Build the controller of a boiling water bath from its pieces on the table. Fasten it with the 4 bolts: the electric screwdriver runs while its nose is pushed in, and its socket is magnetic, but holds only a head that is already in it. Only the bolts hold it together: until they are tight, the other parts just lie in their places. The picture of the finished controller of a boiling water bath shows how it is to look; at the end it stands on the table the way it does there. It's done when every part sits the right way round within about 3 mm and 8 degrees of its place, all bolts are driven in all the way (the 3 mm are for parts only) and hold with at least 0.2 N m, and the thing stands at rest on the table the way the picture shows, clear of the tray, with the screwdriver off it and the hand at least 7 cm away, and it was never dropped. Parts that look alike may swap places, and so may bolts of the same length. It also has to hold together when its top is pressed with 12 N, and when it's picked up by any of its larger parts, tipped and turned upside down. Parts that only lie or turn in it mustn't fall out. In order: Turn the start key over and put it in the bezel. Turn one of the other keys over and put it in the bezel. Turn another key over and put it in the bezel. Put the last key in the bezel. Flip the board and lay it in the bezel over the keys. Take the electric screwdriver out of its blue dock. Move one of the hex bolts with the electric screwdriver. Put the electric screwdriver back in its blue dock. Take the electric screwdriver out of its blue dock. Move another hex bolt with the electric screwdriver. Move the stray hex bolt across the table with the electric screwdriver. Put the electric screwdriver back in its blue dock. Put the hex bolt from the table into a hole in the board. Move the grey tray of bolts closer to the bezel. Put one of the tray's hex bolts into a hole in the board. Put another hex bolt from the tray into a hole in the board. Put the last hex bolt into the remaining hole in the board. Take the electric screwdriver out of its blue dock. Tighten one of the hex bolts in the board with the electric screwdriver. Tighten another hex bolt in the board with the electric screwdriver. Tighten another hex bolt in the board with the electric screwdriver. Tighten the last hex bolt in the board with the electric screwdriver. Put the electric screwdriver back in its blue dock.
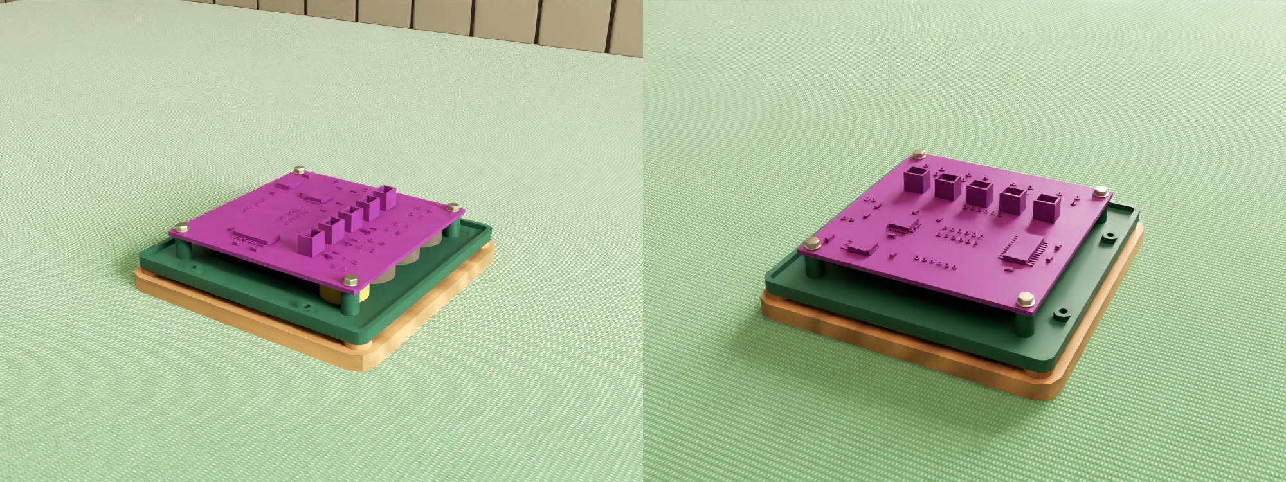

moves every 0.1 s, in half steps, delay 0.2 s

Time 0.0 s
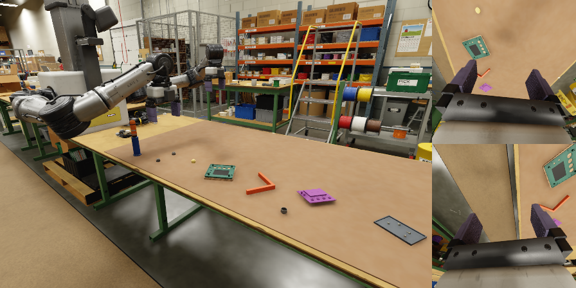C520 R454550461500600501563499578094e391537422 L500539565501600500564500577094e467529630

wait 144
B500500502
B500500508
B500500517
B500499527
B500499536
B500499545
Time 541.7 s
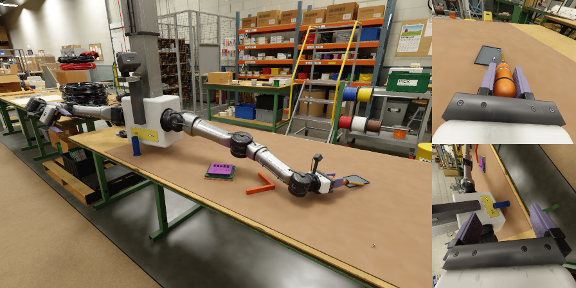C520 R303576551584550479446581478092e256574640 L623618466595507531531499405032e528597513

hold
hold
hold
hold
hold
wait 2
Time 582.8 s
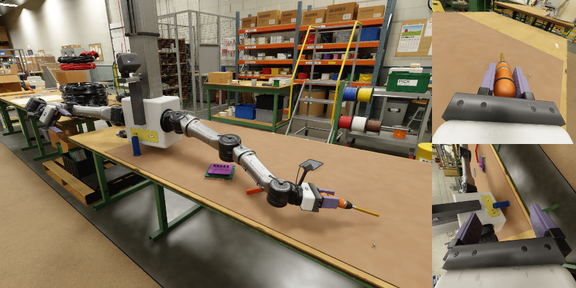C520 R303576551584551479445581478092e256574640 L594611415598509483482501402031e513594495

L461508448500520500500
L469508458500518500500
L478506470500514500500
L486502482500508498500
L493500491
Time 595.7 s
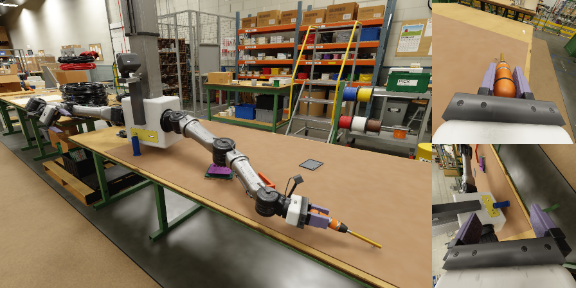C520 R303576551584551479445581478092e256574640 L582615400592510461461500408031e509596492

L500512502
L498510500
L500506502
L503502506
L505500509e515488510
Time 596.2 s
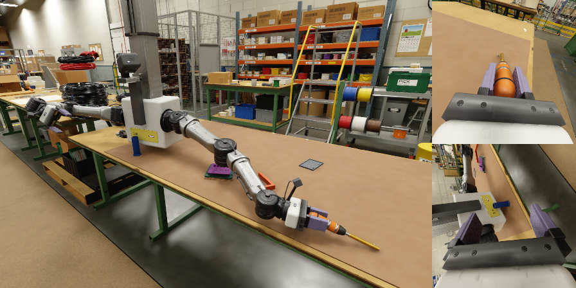C520 R303576551584551479445581478092e256574640 L582618401592509461461500408031e510597493

L505498511500498500500
L506500513500492500500
L504500516500486500500
L502498514500486500500
L501498508500492502500
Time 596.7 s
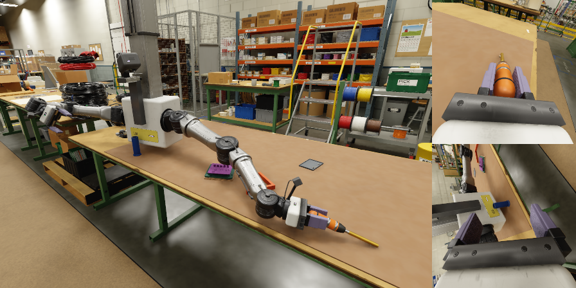C520 R303576551584551479446581478092e256574640 L584618404594509466466501406031e512596494

hold
L502500502502498500500
hold
L500500500500500500500
hold
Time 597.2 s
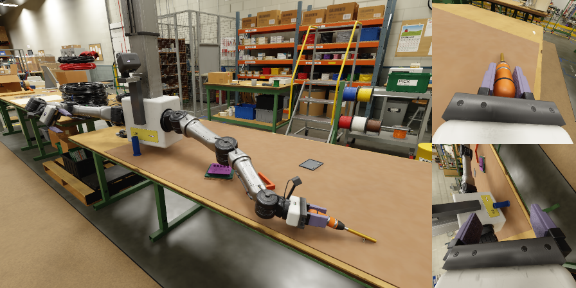C520 R303576551584551479445581478092e256574640 L584618405595509470470501405031e511596493

hold
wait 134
L500498500
L500492500
L500484500
L502478500
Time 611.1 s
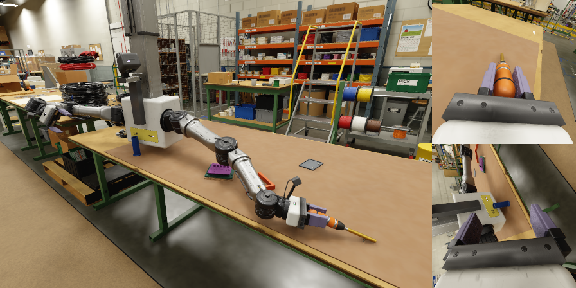C520 R303576551584551479445581478092e256574640 L584618405595509470469501405031e511595494

L506476499500502498500
L521480503500512498500
L535488506500524500500
L548492512500530500500
L554496513500534498500
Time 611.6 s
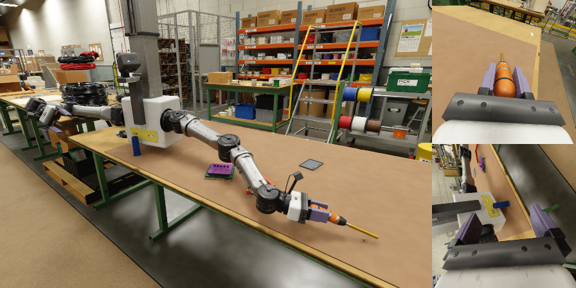C520 R303576551584551479445581478092e256574640 L588613406592510461461501408031e518592499

L552498514500536498500
L546498516500536500500
L541498521500536500500
L535498526500534500500
L528500527500530500500
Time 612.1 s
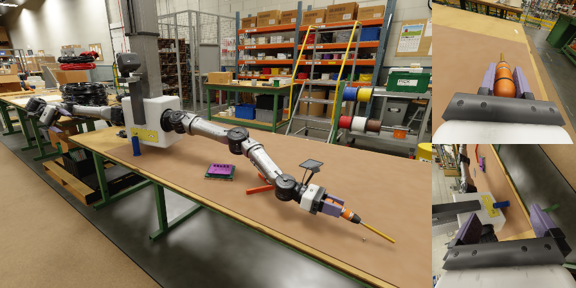C520 R303576551584551479445581478092e256574640 L600613410574509433433501426031e528588510

L519500526498526498500
L515500524500524500500
L511498525500522500500
L511498527500520500500
L509498527498522500500
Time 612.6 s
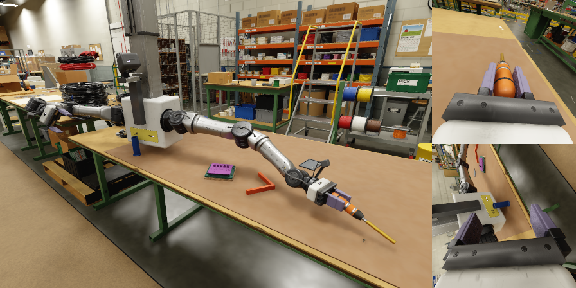C520 R303576551584551479445581478092e256574640 L605613417557510418418501443031e533583518

L508498533498528500500
L507500539500532500500
L507502539500534500500
L508502533500534500500
L506504519500524502500
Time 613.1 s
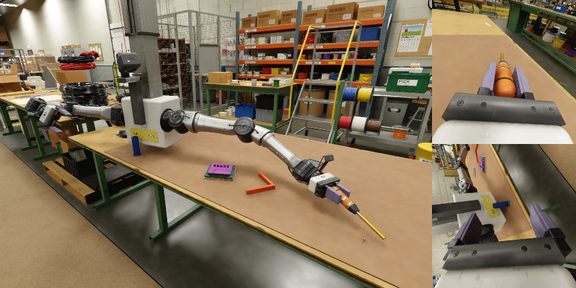C520 R303576551584551479445581478092e256574640 L607613426535510407406501465031e535581522

L503508508
L502506502
hold
hold
hold
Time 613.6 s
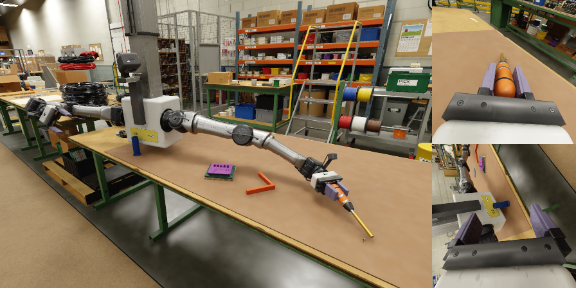C520 R303576551584551479445581478092e256574640 L609615431521510403402501479031e534587519

hold
hold
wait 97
L500500500
L498506500500502500500
L496512502500504500500
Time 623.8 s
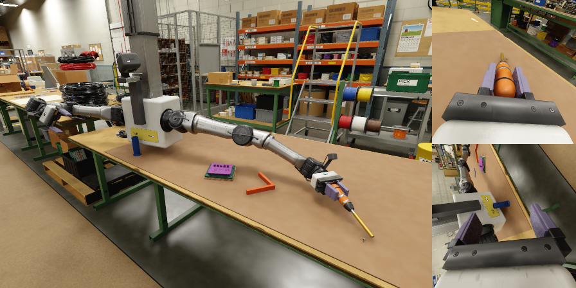C520 R303576551584551479445581478092e256574640 L609615431522510403402501478031e534587520

L496514500
L498510500
L500508500
L502506498
hold
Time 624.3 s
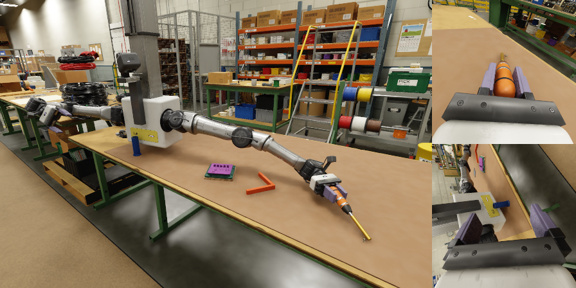C520 R303576551584551479445581478092e256574640 L608618431520510403402500480031e533590519

hold
hold
hold
L500502500
hold
hold
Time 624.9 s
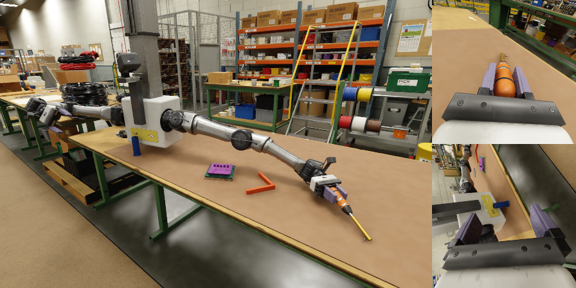C520 R303576551584551479445581478092e256574640 L608619431520509402402500480031e533591518

hold
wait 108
L498500502
L497498504
L495496505
L491496505502504500500
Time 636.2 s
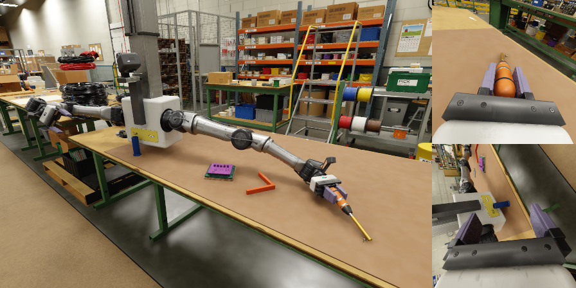C520 R303576551584550479445581478092e256574640 L608618431520509403402501480031e533588519

L486498502500508500500
L486498500500512500500
L490498499500510500500
L494498499500506500500
L496498500500504500500
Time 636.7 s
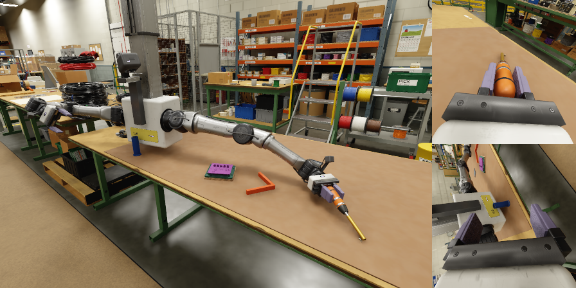C520 R303576551584551479445581478092e256574640 L604618432513510401401501487031e534586520

R500500500
hold
hold
hold
hold
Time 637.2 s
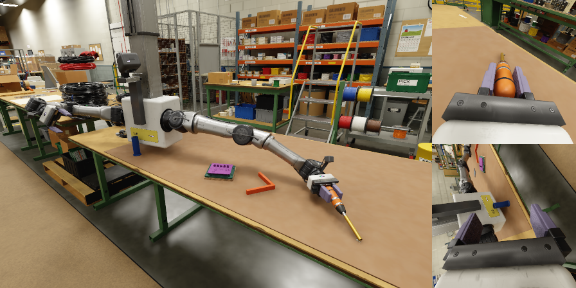C520 R303576551584551479445581478092e256574640 L604618432512510401401500488031e534586520

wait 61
L502498500
L506498499
L506492499
L504482500
L501474496500496500500
L497478488500488500500
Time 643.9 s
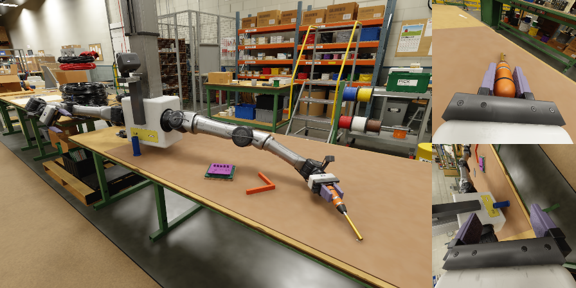C520 R303576551584551479445581478092e256574640 L605616432512510401401501488031e534587520

L493482477498480500500e516458528
L488492465498472500500
L487498457498466500500
L492498453500466500500
L494498452500470500500
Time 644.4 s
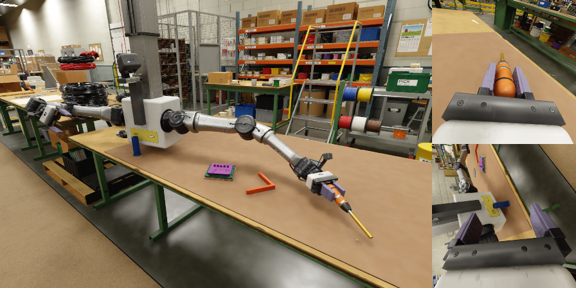C520 R303576551584551479445581478092e256574640 L603613425533510406406501467031e537579525

L493498463500474498500
L490500471500478498500
L491500473500480500500
L487500473498478500500
L482498472500474498500
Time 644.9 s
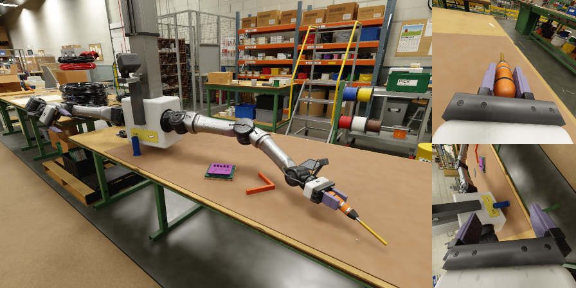C520 R303576551584551479445581478092e256574640 L600613414556510418417500444031e533583519

L478500470500472498500
L470500471500468500500
L460502473500466500500
L451502476502464500500
L443500479500462500500
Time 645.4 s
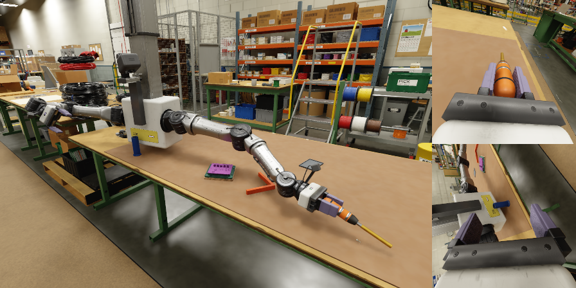C520 R303576551584551479445581478092e256574640 L593613407575510435434500425031e528588510

L439498483500462498500
L436498486500462498500
L442500485498462498500
L449502480498464498500
L464506482500472498500
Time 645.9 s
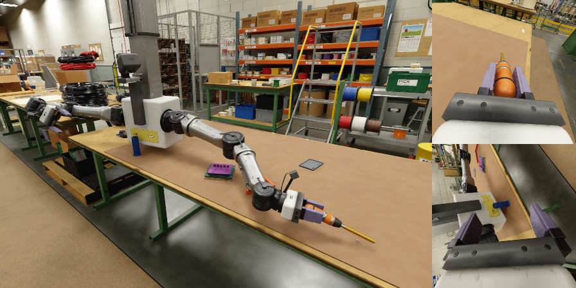C520 R303576551584551479445581478092e256574640 L577613402593510465465500406031e515593496

L478512489500484498500
L494516497
L500514500
L502510500
L500508498
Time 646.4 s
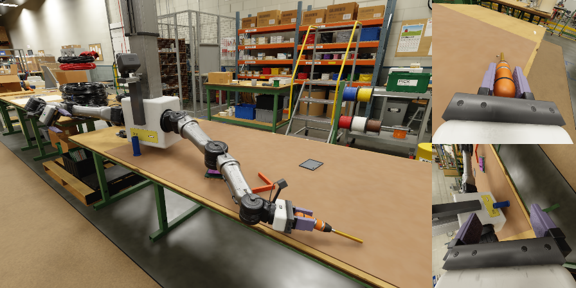C520 R303576551584551479445581478092e256574640 L572617400597510479478501402031e499597485

L498506498
L500504500
hold
L502500500
hold
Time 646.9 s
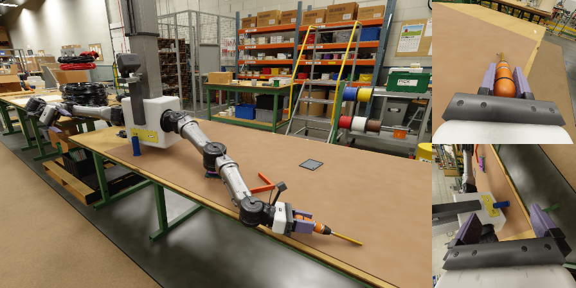C520 R303576551584551479445581478092e256574640 L571619400597510478478501402031e498598485

hold
hold
hold
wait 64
L500500502
L501502508
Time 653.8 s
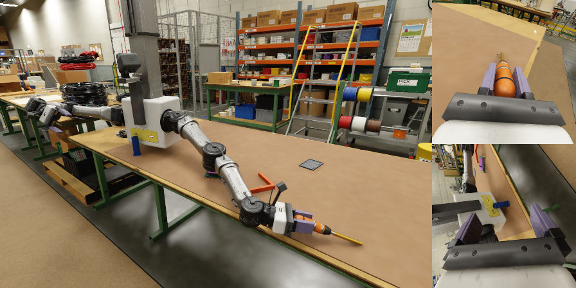C520 R303576551584551479445581478092e256574640 L571619400597509478478501402031e497598484

L504500514500498502500
L506500517500494502500
L504500518500492502500
L502500514500490502500
L501500512500492502500
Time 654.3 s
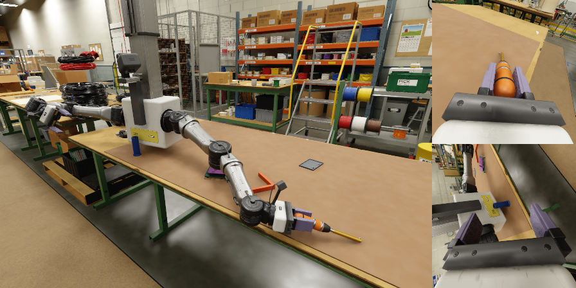C520 R303576551584550479446581478092e256574640 L572619403598509481481500402031e504598489

L499502508500494500500
hold
hold
hold
hold
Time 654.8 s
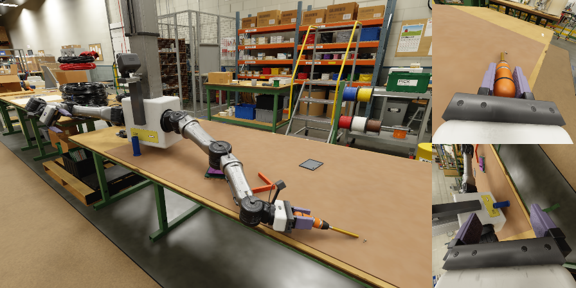C520 R303576551584551479445581478092e256574640 L572619405599509486485500401031e504598488

hold
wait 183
L500500500500500504506
L498504500501500508500
L494510501504502514500
L490518501505502522500
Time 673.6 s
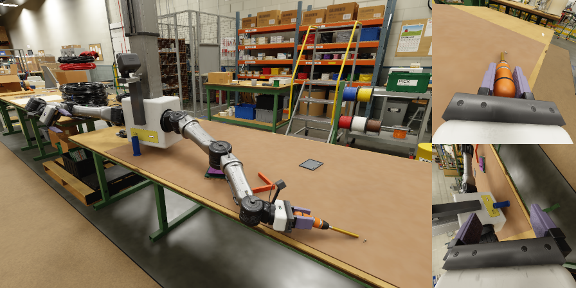C520 R303576551584550479446581478092e256574640 L572619405598510486486500401031e504598489

L488518501503500524500
L488518501503500524500
L488516501503500524500
L488518501503500522500e506488503
L488520501503500522500
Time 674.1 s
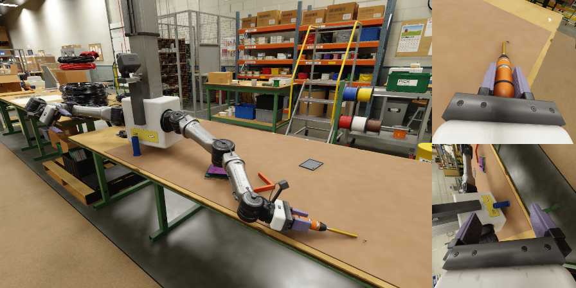C520 R303576551584550479446581478092e256574640 L570623405595528486485500401030e507596491

L488518501503500524500
L488516501505500524500
L490514501504500520500
L494510503502500516500
L494506503
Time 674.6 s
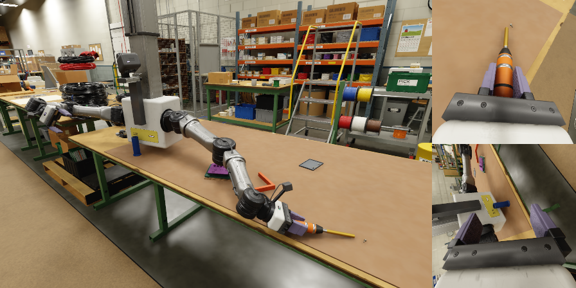C520 R303576551584550479446581478092e256574640 L567627406589543487485500401030e508595491

hold
L498502500
hold
hold
hold
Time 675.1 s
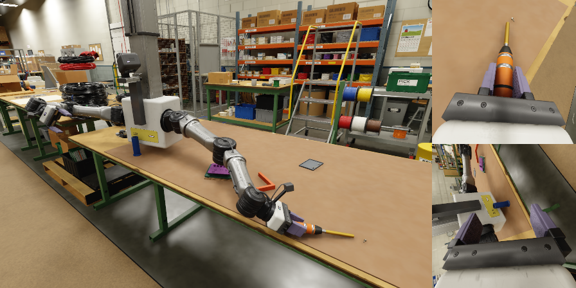C520 R303576551584550479445581478092e256574640 L567628406588546487485500401031e508595491

hold
L498500500500500502490
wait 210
L500500500
L500494500
L500488500
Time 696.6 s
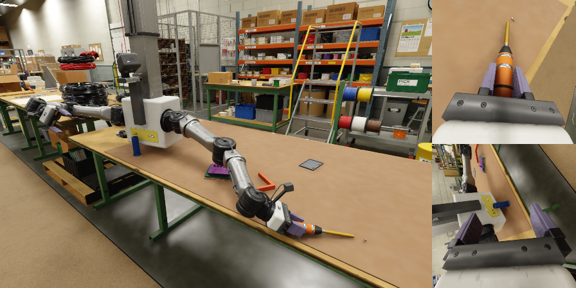C520 R303576551584551479445581478092e256574640 L567628406588546487485500401031e508595491

L504480500500502502500
L510478499500504500500
L524484495500510498500
L535492492500516498500
L543498491500520498500
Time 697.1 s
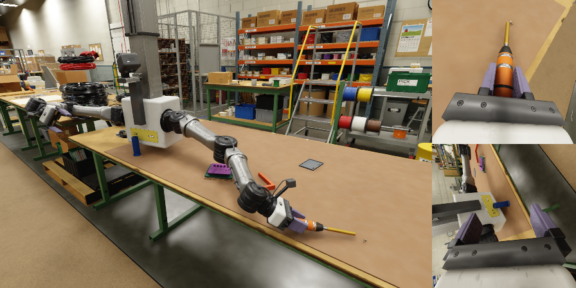C520 R303576551584551479445581478092e256574640 L570624405586547482479501402031e510593492

L543500489498520498500
L533504492498516498500
L521508493500512498500
L512512497
L504512498
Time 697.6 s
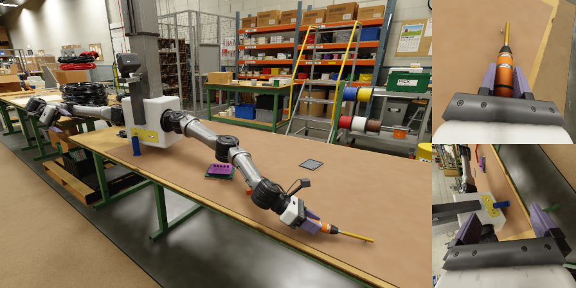C520 R303576551584551479445581478092e256574640 L579625403583546470466500406031e511593493

L500510498
L500506498
L502502500
hold
L500500500
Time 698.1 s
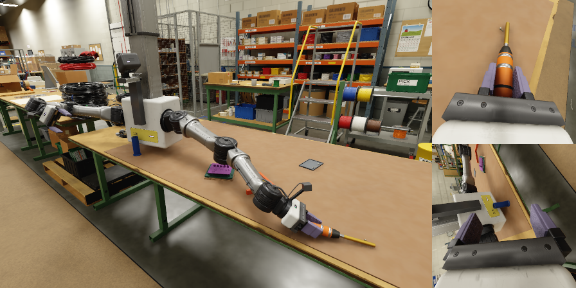C520 R303576551584551479445581478092e256574640 L579627403583546470466500406031e509594492

hold
hold
L500498500500502500500
hold
hold
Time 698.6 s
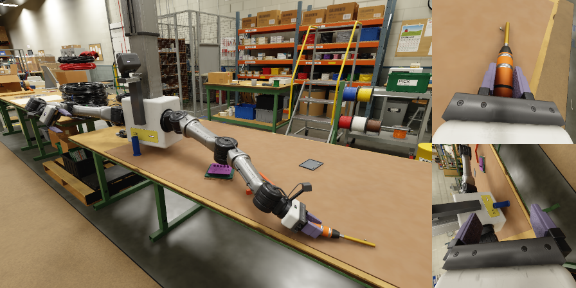C520 R303576551584551479445581478092e256574640 L579628403583546469465500406031e510594493

hold
hold
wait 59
L502500502
L502500504500498500500
L505500507
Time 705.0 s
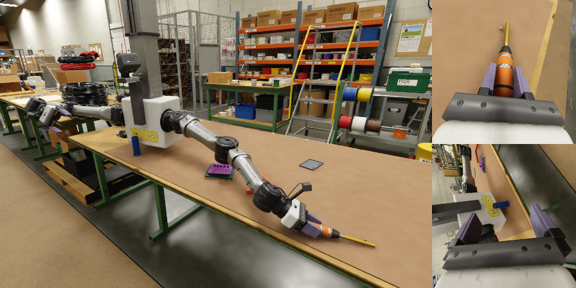C520 R303576551584551479445581478092e256574640 L579628403583546469465500406031e511594493

L505500509500496500500
L506502513500492500500
L506500513500490500500
L506500513500488502500
L504500514500486502500
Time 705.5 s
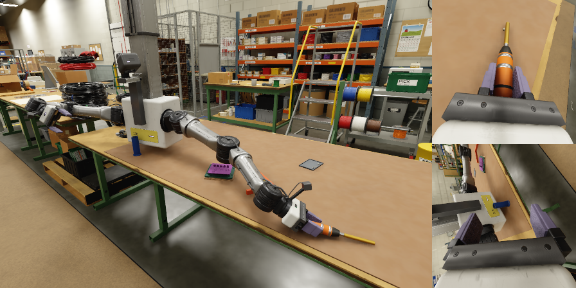C520 R303576551584550479445581478092e256574640 L580628405585545472468500405031e512594494

L501502510502490502500
L501500508502494502500
hold
hold
L500502502
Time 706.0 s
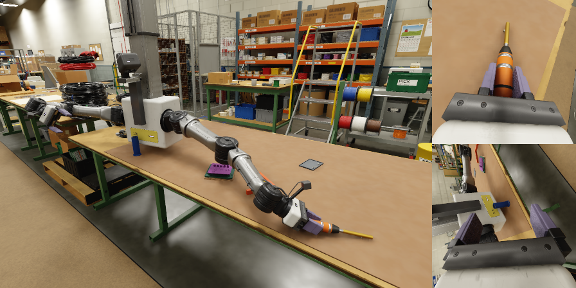C520 R303576551584551479445581478092e256574640 L581628408586545479476500403031e511595493

hold
hold
hold
hold
hold
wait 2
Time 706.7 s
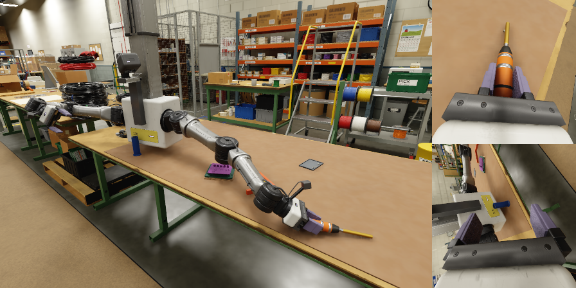C520 R303576551584550479445581478092e256574640 L581628408587545479476500403031e511595493

hold
hold
hold
hold
hold
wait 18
